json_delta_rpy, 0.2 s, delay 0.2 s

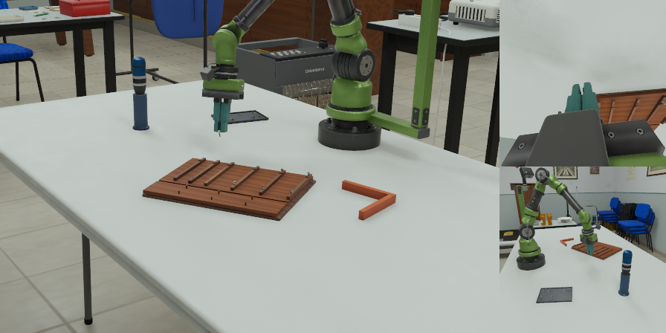R 362 -86 75, 16 13 -98, -62 78 0, 6. Camera 1341 1396 598, -55 -76 -33, -81 58 2

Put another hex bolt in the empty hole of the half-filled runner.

{"arm": {"position": {"x": 4.1, "y": 16.4, "z": -0.3}, "rotation": {"roll": 2.3, "pitch": -1.9, "yaw": 7.4}, "grip": 0.00}}
